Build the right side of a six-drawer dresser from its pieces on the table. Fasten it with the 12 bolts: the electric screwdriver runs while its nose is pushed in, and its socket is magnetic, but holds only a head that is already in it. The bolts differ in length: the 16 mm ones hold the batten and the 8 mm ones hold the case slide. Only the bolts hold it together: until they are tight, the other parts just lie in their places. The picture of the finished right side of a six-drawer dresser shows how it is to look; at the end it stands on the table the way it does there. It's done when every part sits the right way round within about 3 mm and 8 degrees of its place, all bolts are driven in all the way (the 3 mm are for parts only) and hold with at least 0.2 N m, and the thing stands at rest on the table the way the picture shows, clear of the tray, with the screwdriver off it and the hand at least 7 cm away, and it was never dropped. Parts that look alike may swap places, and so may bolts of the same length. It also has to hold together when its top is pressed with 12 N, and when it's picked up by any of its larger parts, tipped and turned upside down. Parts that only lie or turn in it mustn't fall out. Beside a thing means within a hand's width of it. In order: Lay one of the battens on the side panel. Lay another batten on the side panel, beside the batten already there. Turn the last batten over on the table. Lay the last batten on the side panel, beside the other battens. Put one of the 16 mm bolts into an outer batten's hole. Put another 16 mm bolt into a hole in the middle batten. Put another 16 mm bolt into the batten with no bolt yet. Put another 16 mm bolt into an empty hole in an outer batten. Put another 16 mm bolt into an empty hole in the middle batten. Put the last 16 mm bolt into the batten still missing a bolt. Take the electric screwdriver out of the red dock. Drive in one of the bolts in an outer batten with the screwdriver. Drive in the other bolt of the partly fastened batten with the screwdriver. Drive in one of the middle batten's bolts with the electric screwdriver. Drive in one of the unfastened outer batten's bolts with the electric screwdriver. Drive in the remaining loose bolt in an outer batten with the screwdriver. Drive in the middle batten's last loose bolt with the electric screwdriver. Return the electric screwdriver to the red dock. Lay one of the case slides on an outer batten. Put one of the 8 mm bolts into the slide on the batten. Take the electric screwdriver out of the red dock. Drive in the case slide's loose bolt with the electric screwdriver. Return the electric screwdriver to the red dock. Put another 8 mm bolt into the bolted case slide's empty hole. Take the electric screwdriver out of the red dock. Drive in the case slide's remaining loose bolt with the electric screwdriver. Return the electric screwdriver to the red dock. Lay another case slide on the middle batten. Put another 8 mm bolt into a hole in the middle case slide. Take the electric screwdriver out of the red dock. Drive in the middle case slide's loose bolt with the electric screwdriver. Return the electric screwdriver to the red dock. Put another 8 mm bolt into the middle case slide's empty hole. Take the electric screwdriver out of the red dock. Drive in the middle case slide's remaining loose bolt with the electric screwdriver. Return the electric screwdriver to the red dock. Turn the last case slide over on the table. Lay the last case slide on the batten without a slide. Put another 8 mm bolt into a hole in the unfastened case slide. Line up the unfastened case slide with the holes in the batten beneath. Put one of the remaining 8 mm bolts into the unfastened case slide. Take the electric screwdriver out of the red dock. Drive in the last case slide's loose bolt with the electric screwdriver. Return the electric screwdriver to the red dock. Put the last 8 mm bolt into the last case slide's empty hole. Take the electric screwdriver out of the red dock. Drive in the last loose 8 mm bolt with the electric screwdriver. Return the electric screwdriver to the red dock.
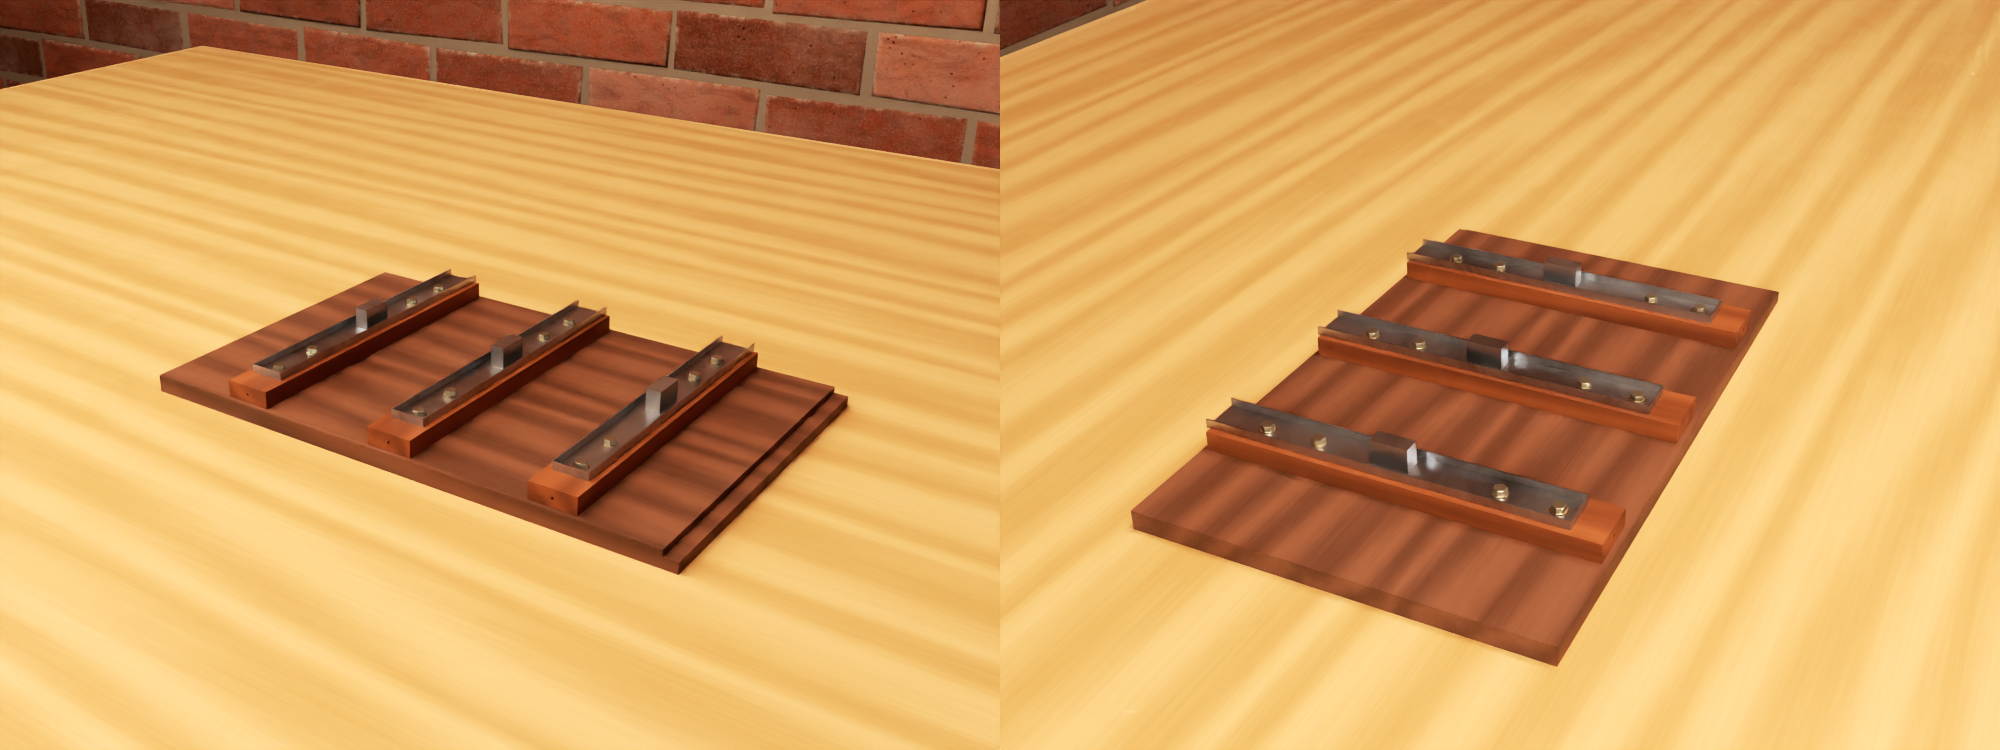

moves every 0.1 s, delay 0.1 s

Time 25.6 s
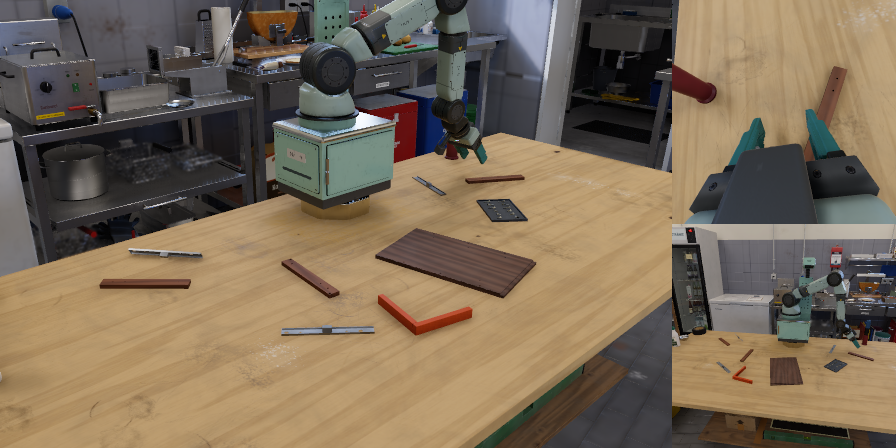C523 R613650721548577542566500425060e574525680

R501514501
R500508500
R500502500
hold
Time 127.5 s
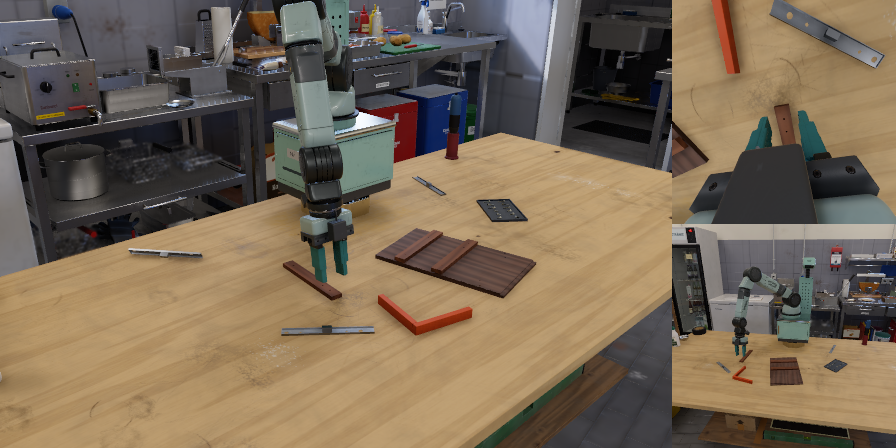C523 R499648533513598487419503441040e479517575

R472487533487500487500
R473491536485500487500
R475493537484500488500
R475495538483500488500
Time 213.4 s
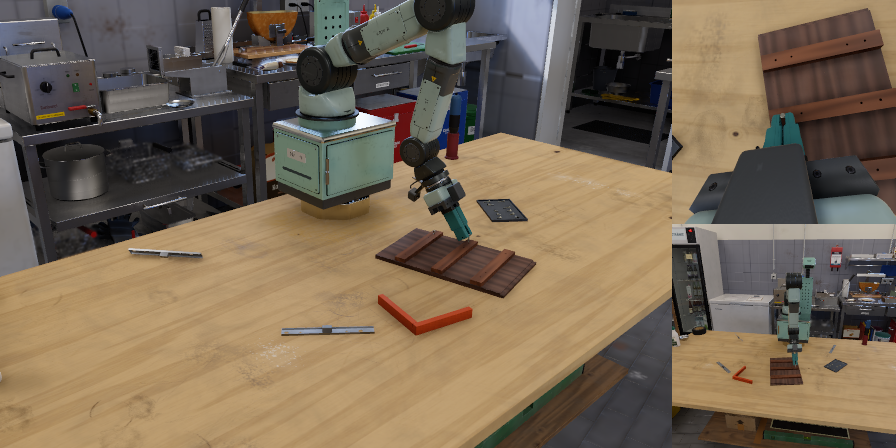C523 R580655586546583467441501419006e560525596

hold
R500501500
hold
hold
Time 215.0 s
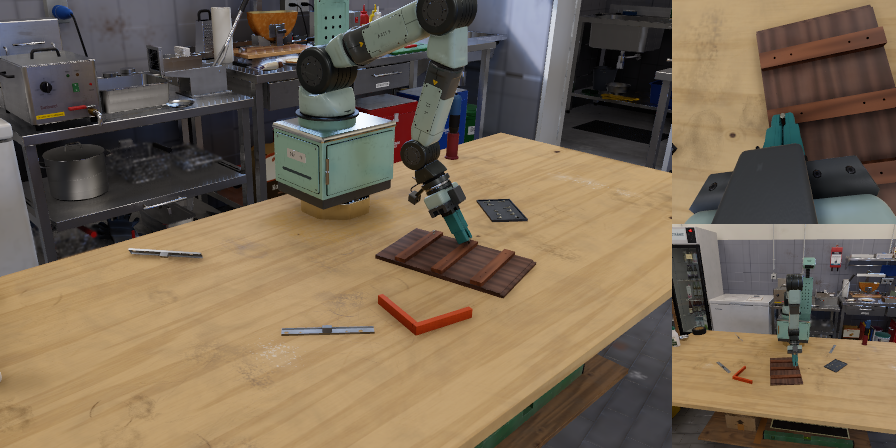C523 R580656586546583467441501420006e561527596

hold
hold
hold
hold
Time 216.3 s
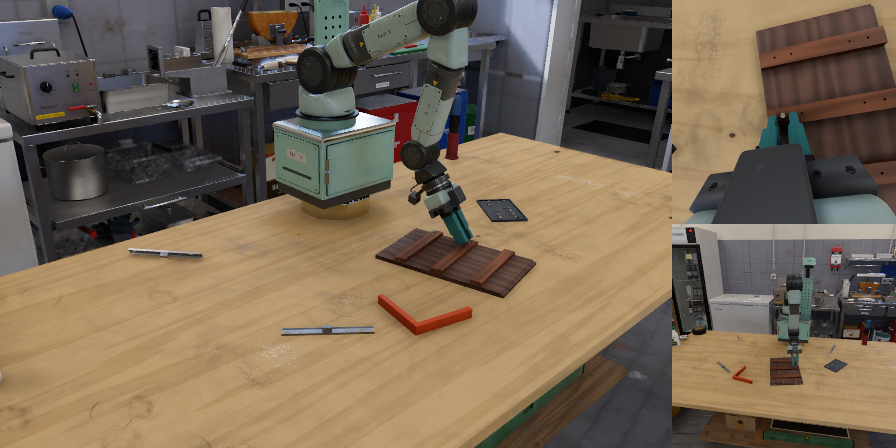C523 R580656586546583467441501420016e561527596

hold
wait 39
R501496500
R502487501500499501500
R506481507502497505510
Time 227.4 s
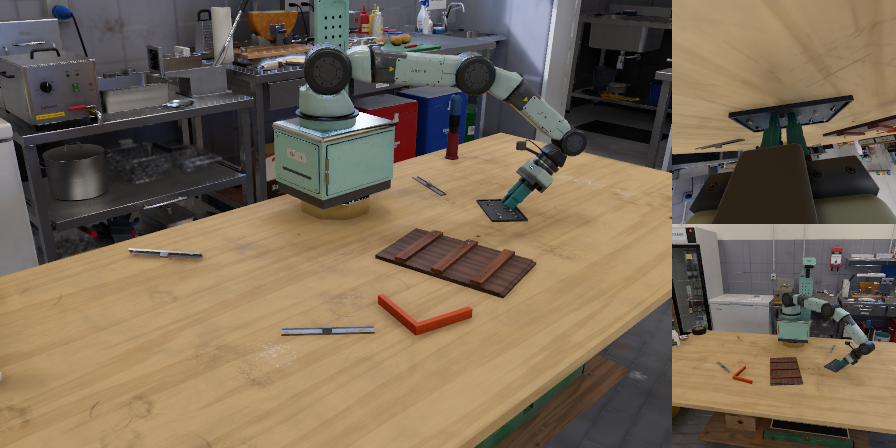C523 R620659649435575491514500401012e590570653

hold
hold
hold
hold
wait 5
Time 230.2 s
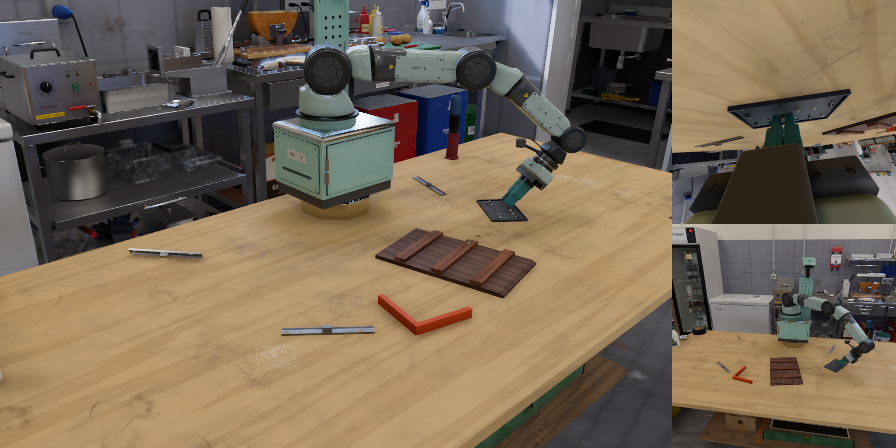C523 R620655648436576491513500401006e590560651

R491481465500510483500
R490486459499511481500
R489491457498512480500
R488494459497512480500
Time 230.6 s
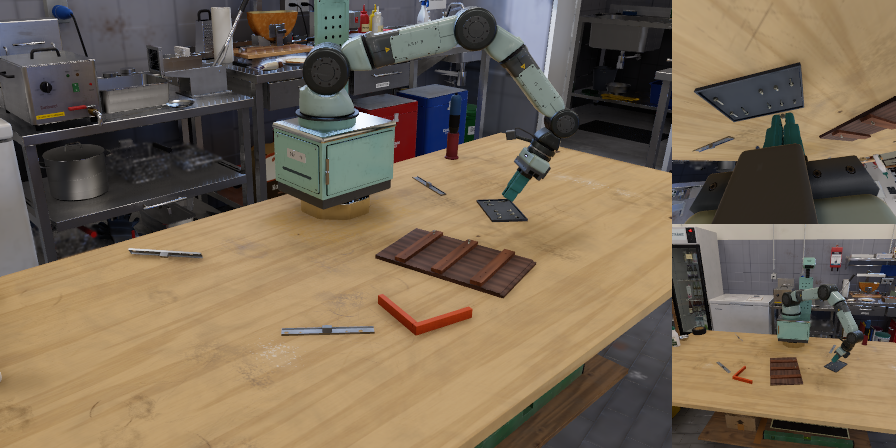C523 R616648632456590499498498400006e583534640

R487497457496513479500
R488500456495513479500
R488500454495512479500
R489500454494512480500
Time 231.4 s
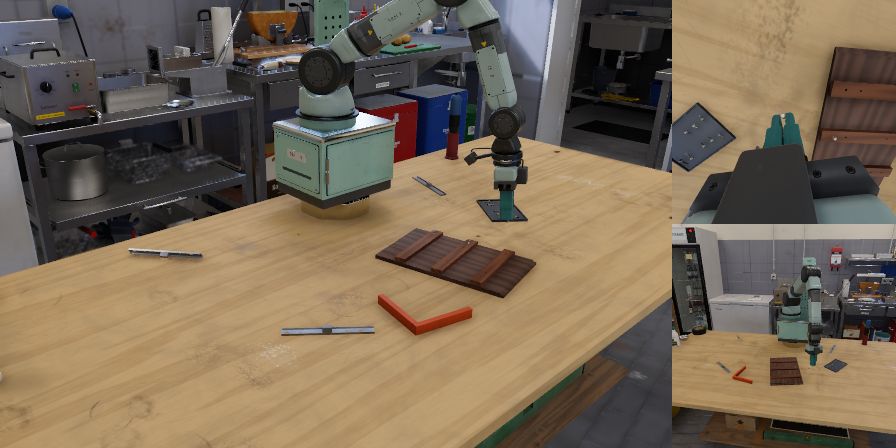C523 R605647593515598488459495409006e566515616

R490503457491511483500
R489507461492509485500
R491510471494507489500
R493513481496505493500
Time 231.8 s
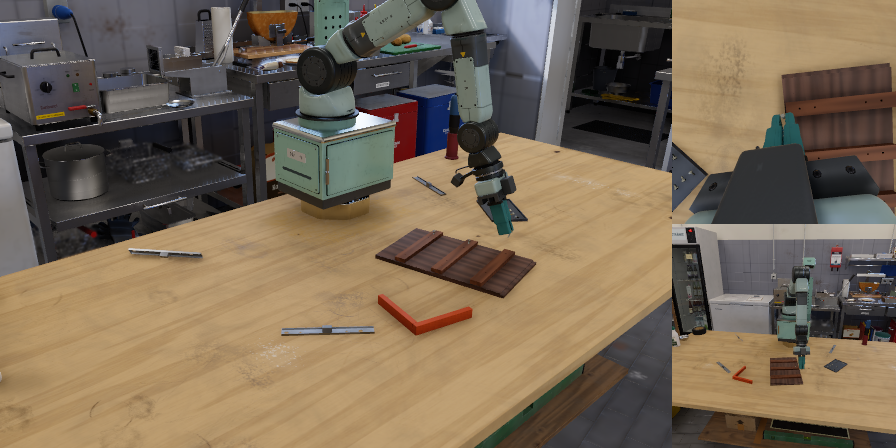C523 R600649575535590473444497417006e561519602

R498513492497502496500
R499511497499501499500
R500507499
R500503500
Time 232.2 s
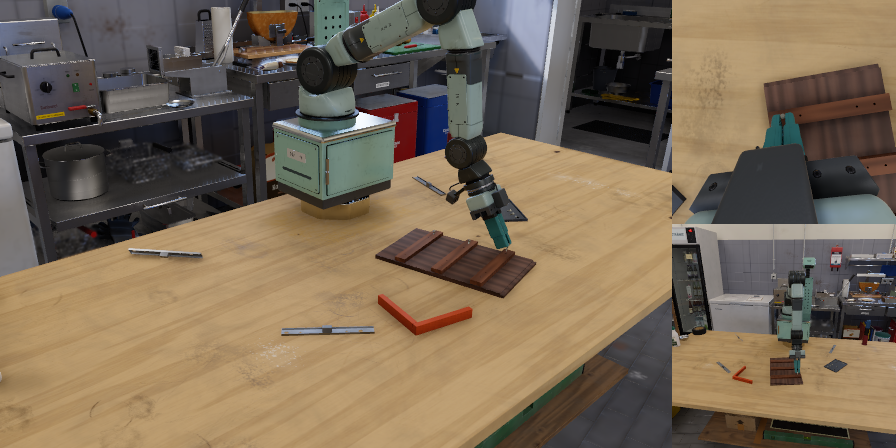C523 R599654571538587469441497419006e562523600

hold
hold
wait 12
R501501500501500501500
hold
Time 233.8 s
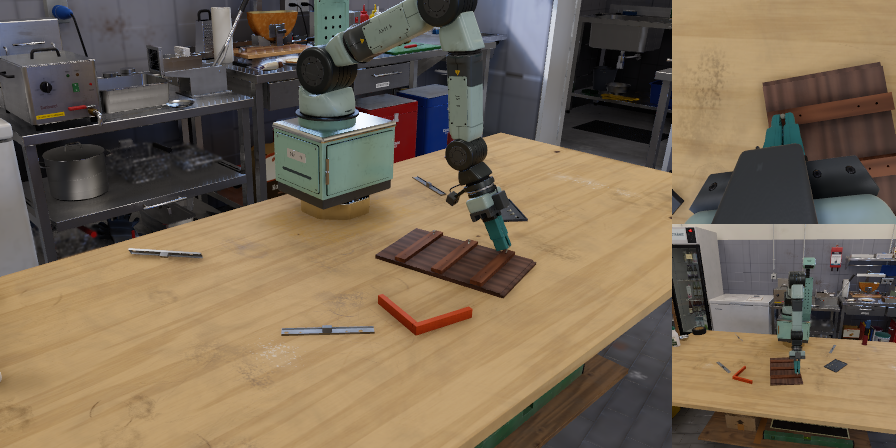C523 R599654571538587469441497419006e562523600

R500501501
R499502501
hold
R500501500
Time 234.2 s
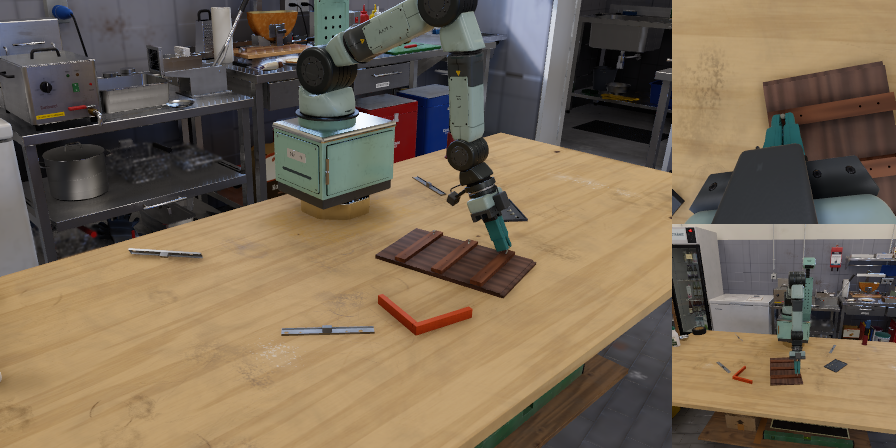C523 R599655571537588470441497419006e562524599

hold
R500501500
hold
R500502500
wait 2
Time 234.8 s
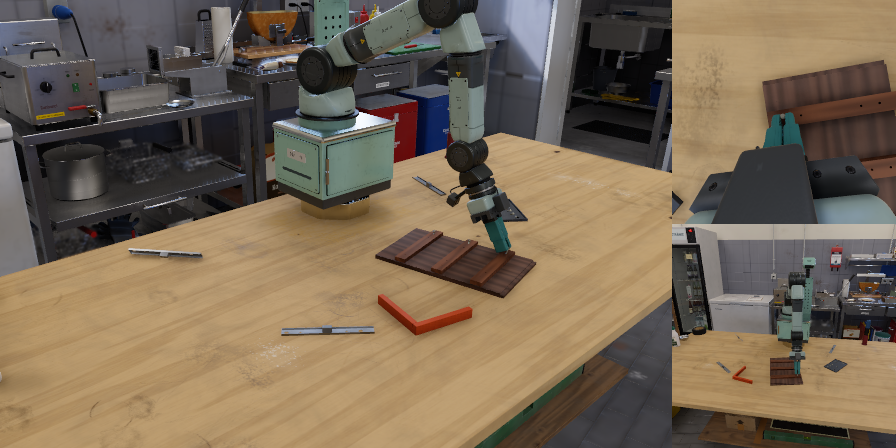C523 R599655571537588470441497419006e562524599

R500501499
hold
hold
hold
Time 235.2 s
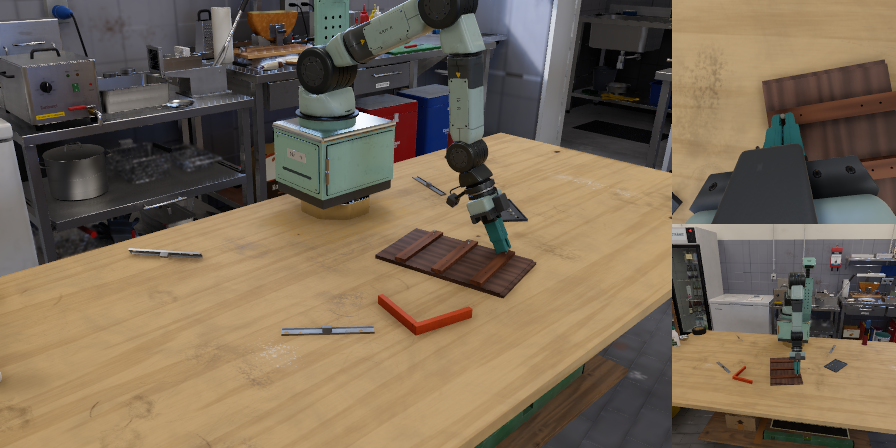C523 R599655571537588470441497419006e562524599

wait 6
R501501500500500500515
R501501500500500500510
R501500500
hold
hold
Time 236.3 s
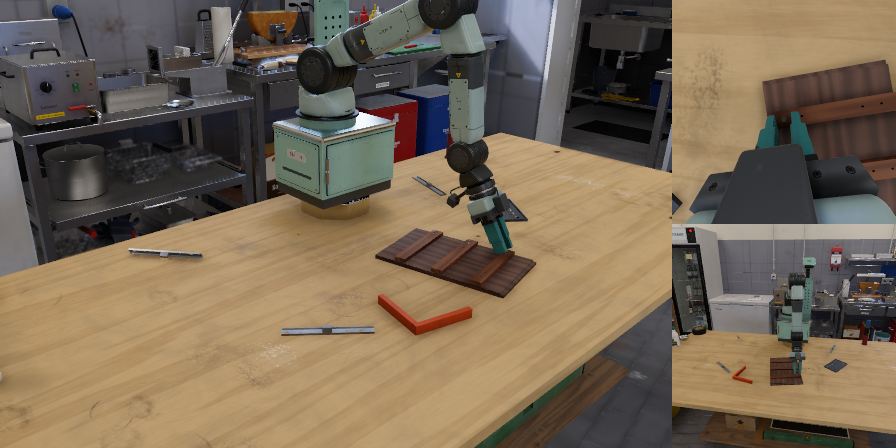C523 R599655571537588470441497419016e562524599

hold
hold
hold
hold
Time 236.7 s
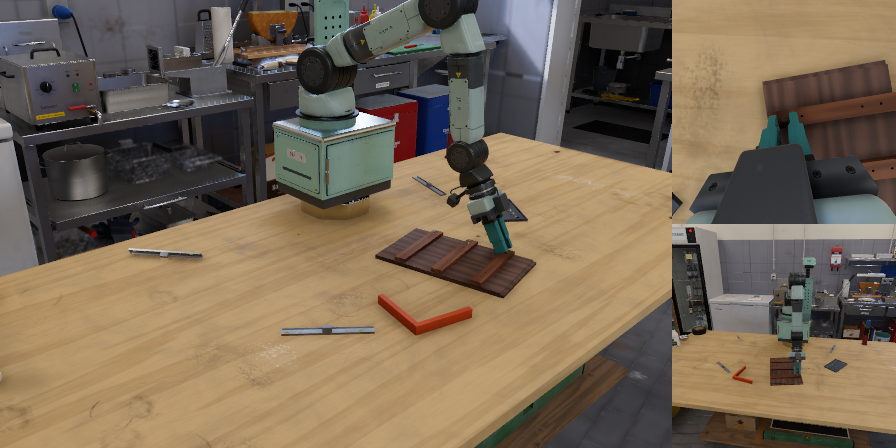C523 R599655571537588470441497419016e562524599

hold
hold
hold
hold
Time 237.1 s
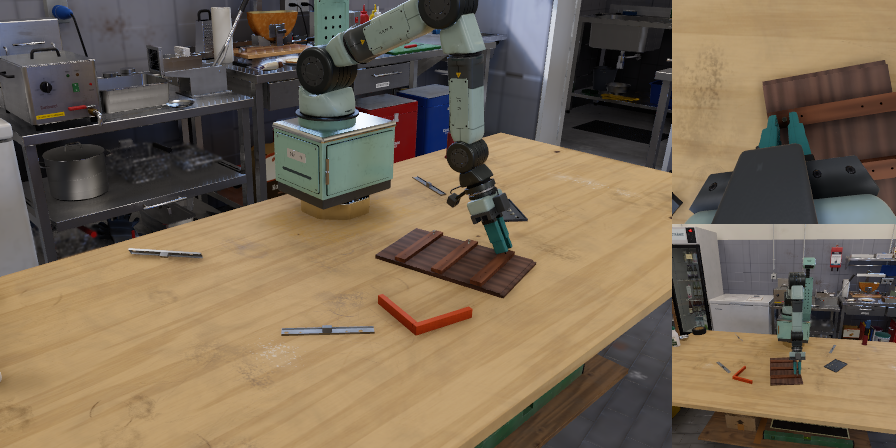C523 R599655571537588470441497419016e562524599

hold
hold
hold
hold
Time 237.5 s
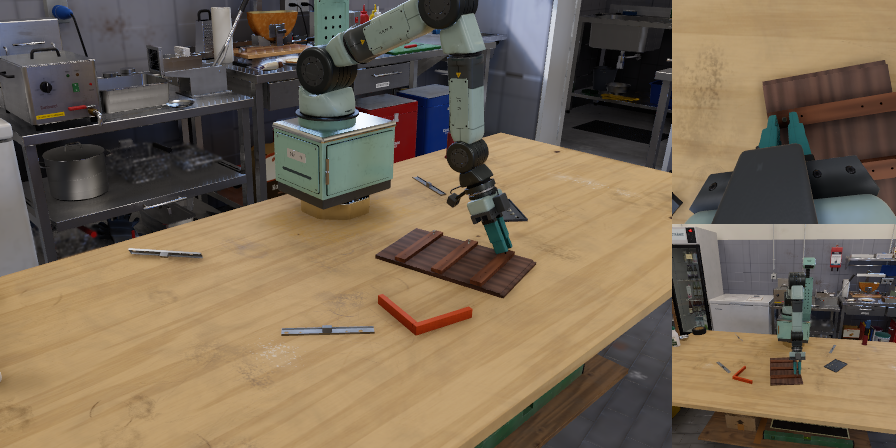C523 R599655571537588470441497419016e562524599

hold
hold
hold
hold
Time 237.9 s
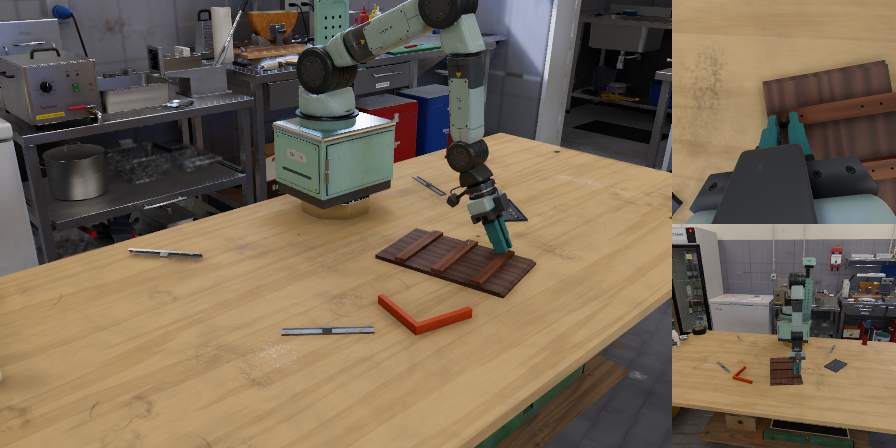C523 R599655571537588470441497419016e562524599

hold
hold
hold
hold
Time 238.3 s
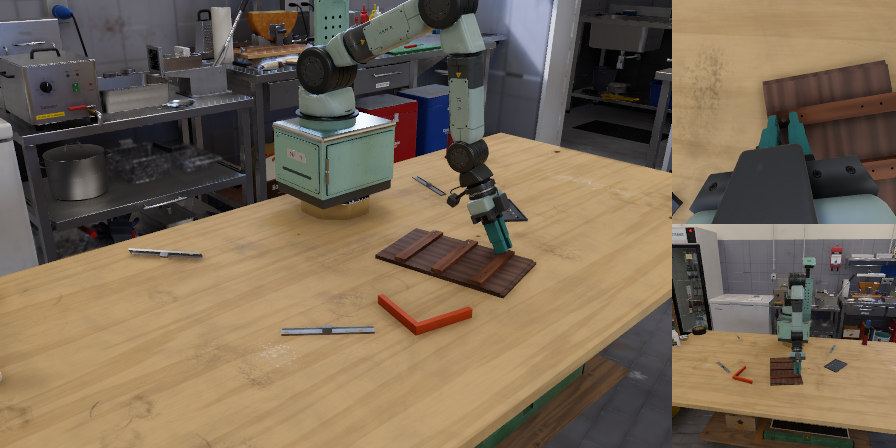C523 R599655571537588470441497419016e562524599

hold
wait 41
R500493501
R500483502500499500510
R502478514501497502500
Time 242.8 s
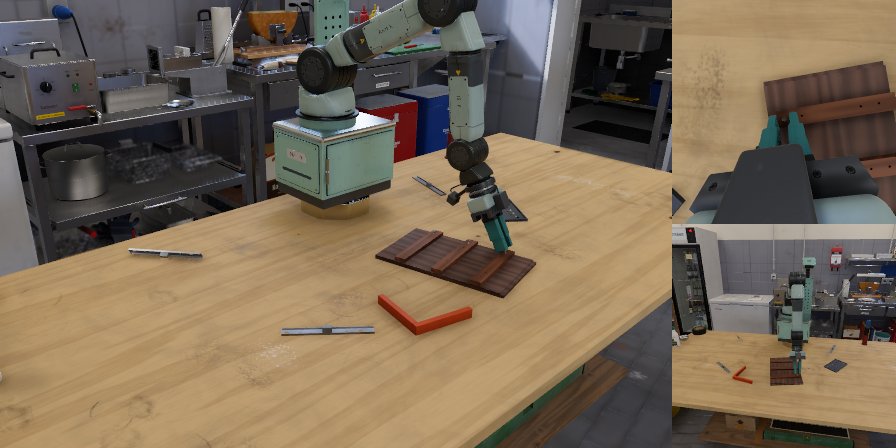C523 R599652572537588470442497419016e561521600

R505480530503494505500
R507486542504491507500
R508492548504488508500
R506497549505488509500
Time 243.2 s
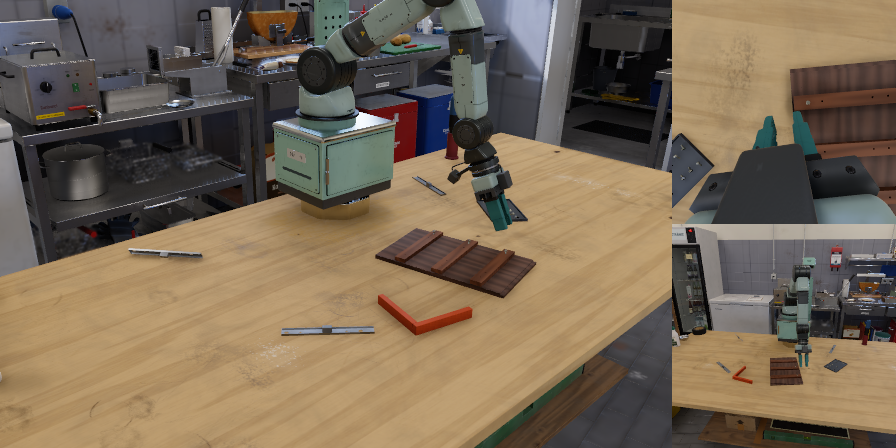C523 R602646586533592478451497413026e562514609

R505498549505488509500
R505499550504487509500
R503501549504487510500
R503501549504487510500
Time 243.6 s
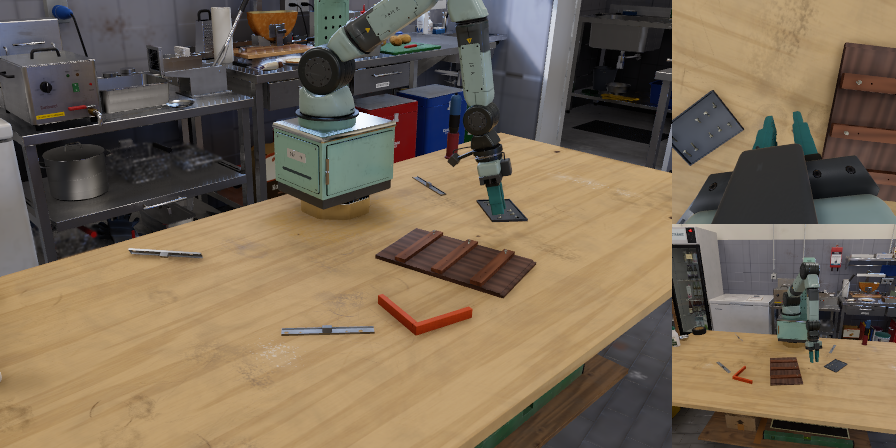C523 R604645610521597490471497404026e567511626

R504501549503487510500
R505501550503486511500
R505501548502486511500
R504504547502486511500
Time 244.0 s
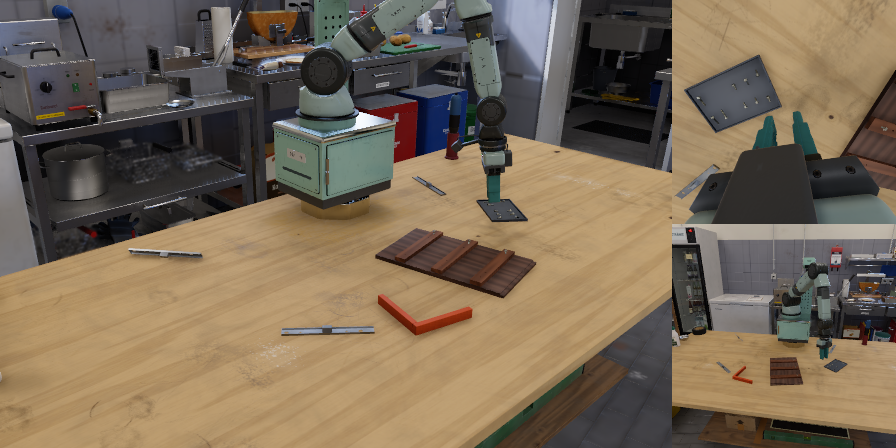C523 R606646632507600497492498400026e571512640

R503507547502487511500
R502510542501488510500
R502513536500489509500
R501516526500492506500
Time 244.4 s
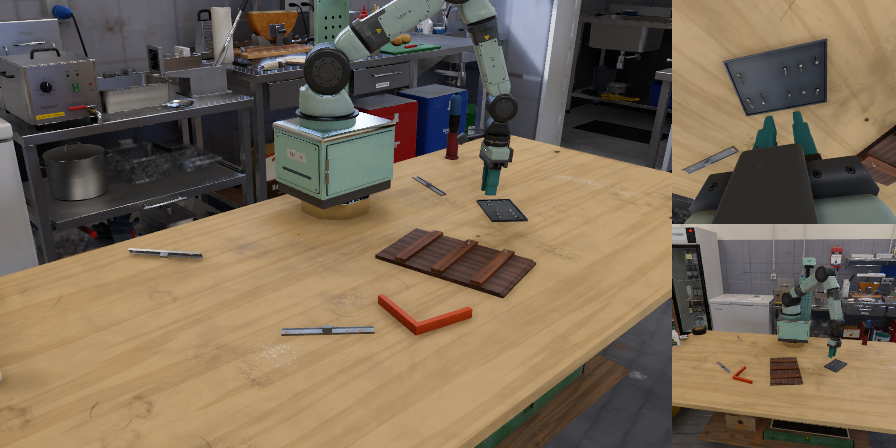C523 R607650650492600498510499401026e576518652

R501517517500495504500
R501515508
R500512502
R500507500
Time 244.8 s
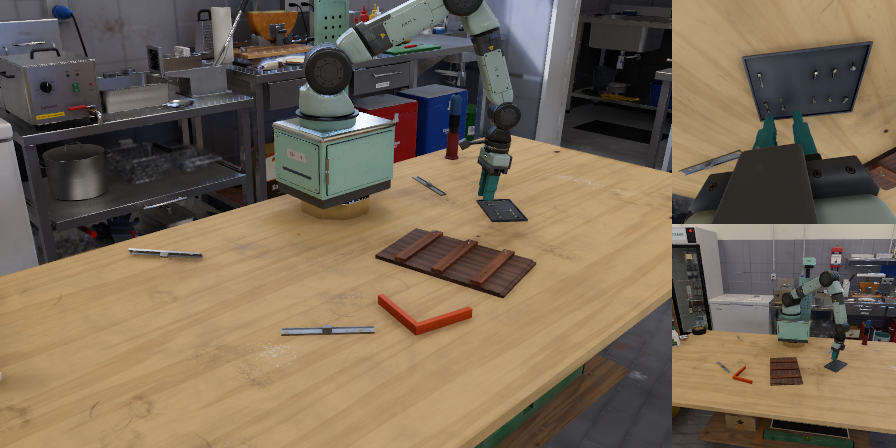C523 R607656654488599498515499401026e579524656

hold
hold
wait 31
R500500500500500500485
hold
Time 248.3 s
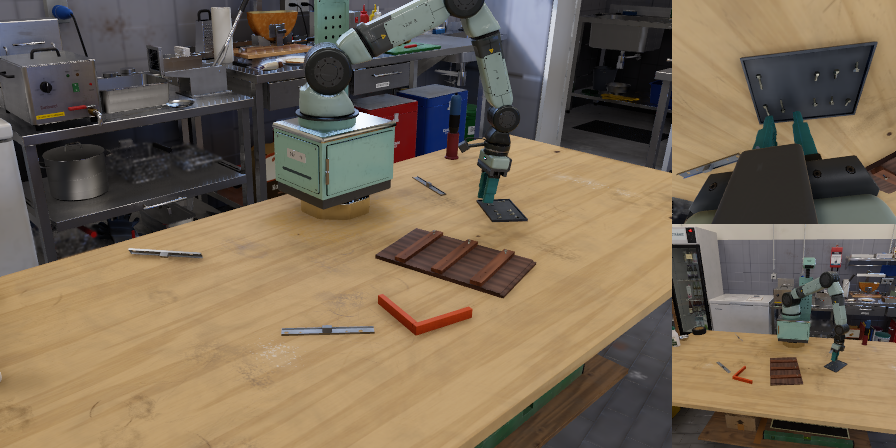C523 R607657654489599498515499401026e579524655

hold
hold
R500502500
R500506499501501501500
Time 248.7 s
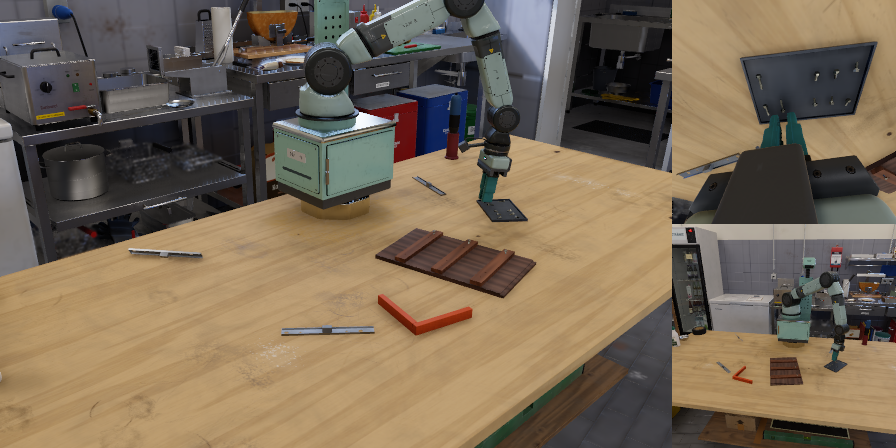C523 R607657654489599498515499401011e579525655

R501508499
R500508499
R500506500
hold
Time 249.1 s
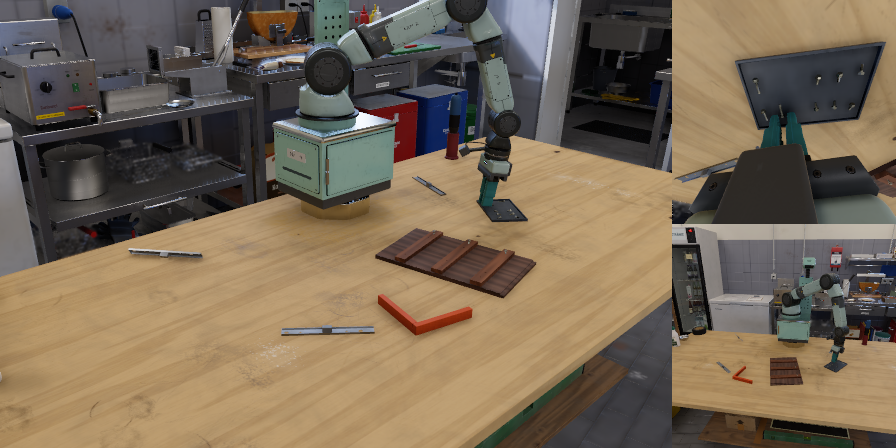C523 R607660654487599499514500401011e581527654

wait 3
R500501500500500499489
hold
hold
R500501500
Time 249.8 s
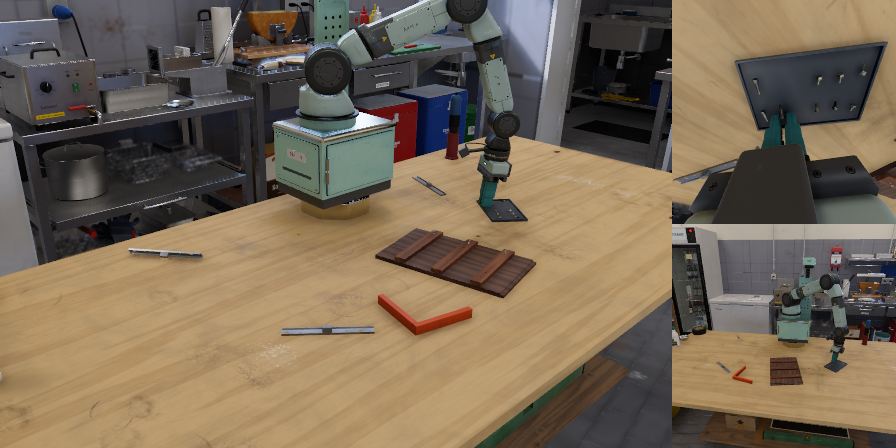C523 R607660654488599499514500401006e581527654

hold
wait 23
R500497499
R499488498500501501500
R497479492501505502500
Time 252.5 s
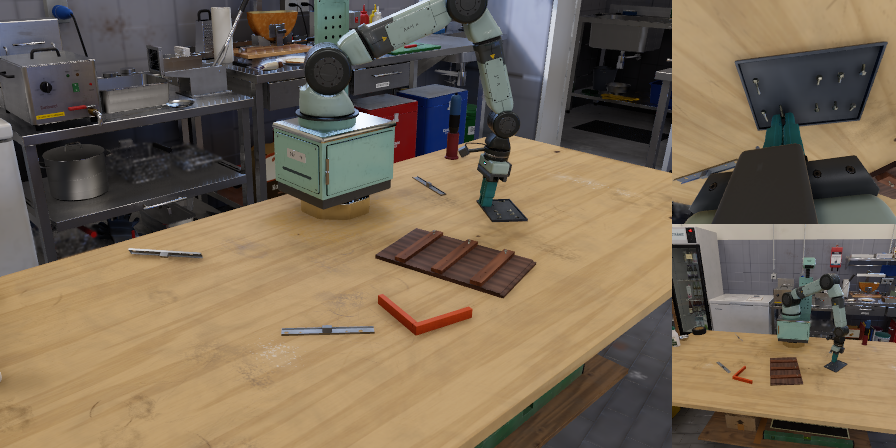C523 R607659654488599499514500401006e580526654

R493476480504511504500
R489478469507516506500
R486484463509520508500
R484489461510522509500
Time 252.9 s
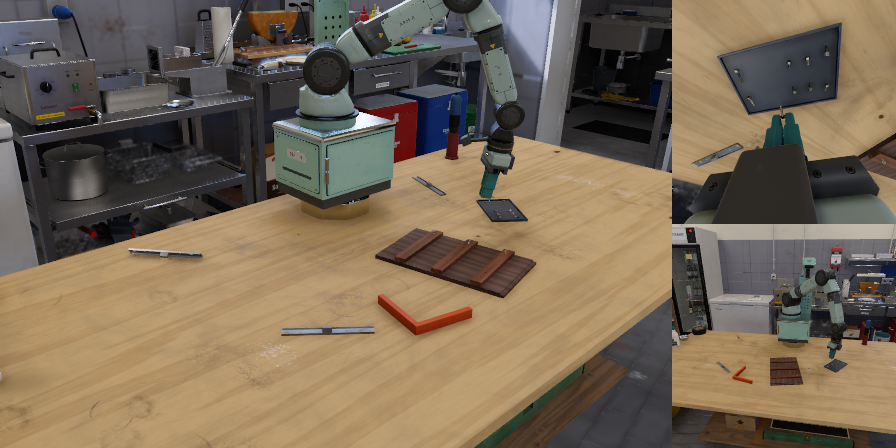C523 R603650644482598508495508400006e576519638

R483492460510522509500
R481494460510522508500
R480496462510522508500
R479496463510522509500
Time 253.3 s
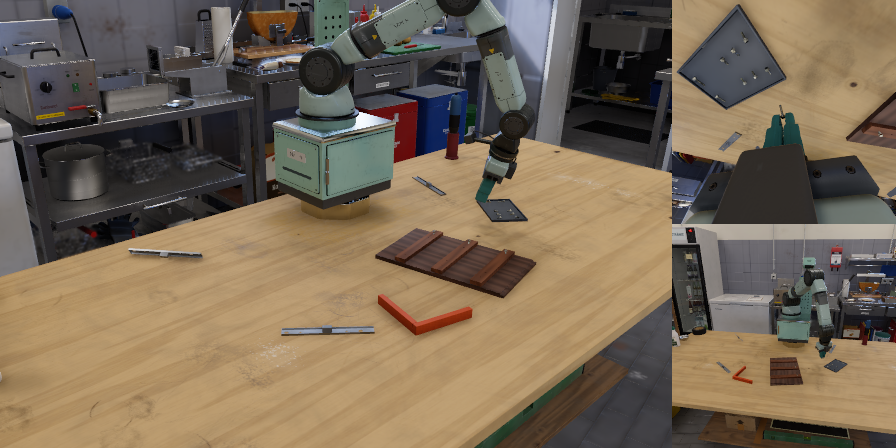C523 R595647627476592530461519410006e571521617

R479496465511522509500
R478497466511522509500
R479498467511522508500e484515464
R477499468512522509500
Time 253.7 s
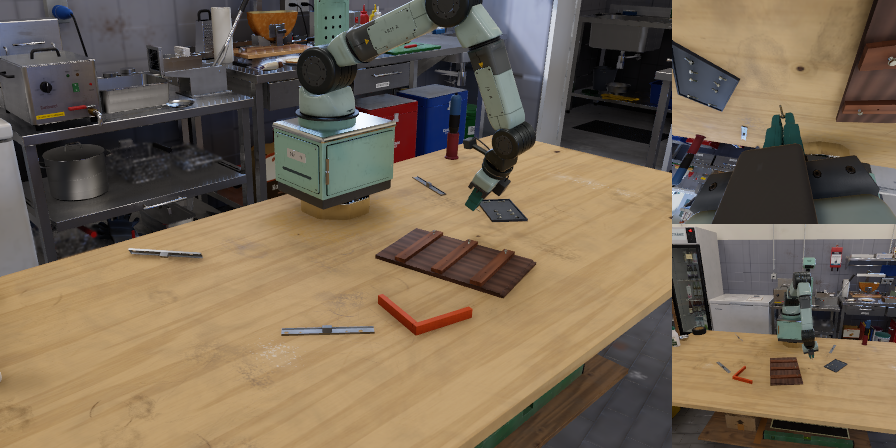C523 R586645611478583552431525432006e564526600

R475499468513521509500
R473499470513521508500
R473498472513521508500
R472498471514521508500
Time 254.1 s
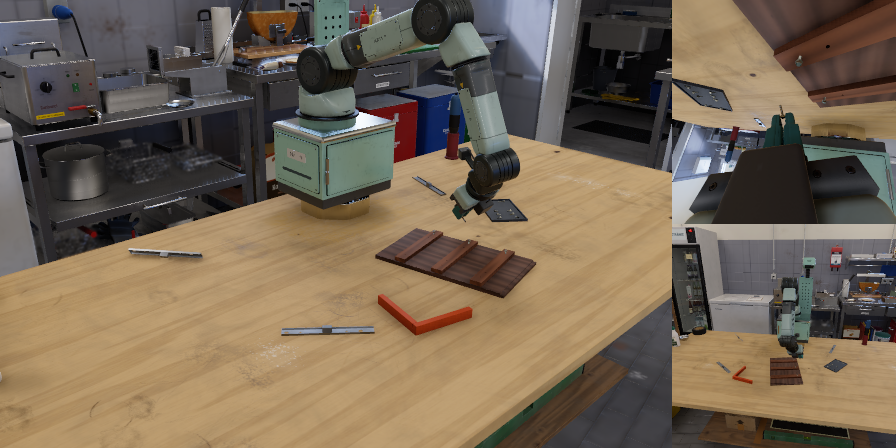C523 R575644598489569572410524463006e554534584

R472498472515520508500
R470498473515520508500
R468497474515520507500
R467497474516519506500
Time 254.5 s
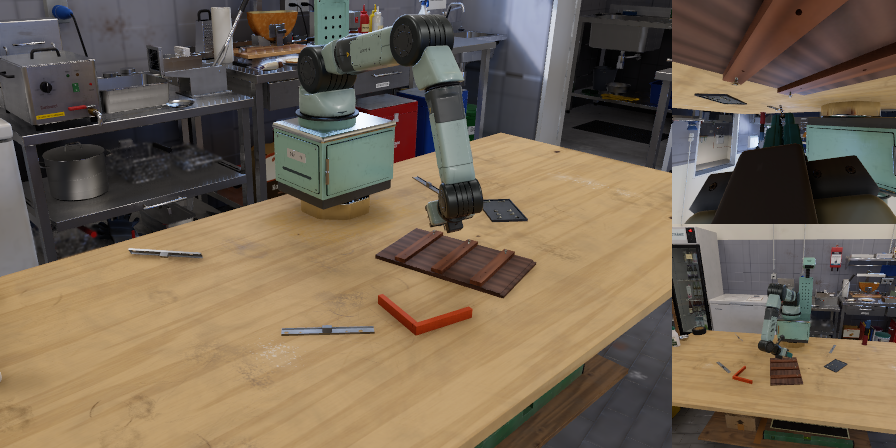C523 R562643586506551586402517497006e540544571

R467498474517519506500
R470500476516518506500
R474503481514515504500
R479507486512511503500
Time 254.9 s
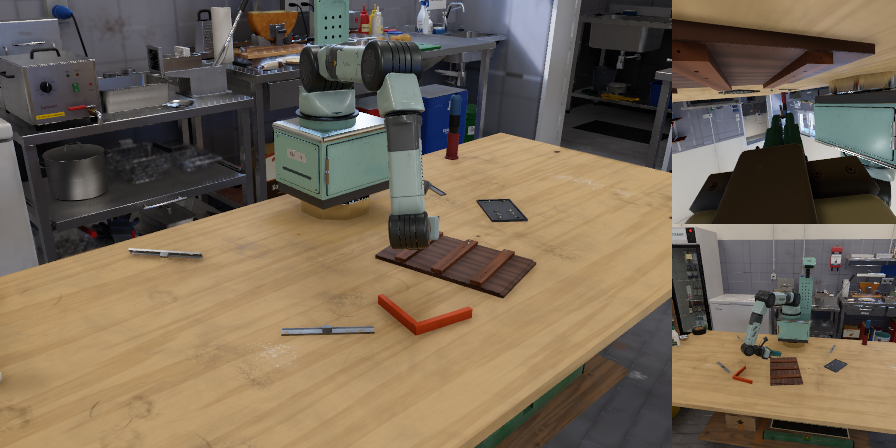C523 R549643575527531591404506527006e525556562

R486512491508507502500
R492513496504504501500
R497511499
R499508500
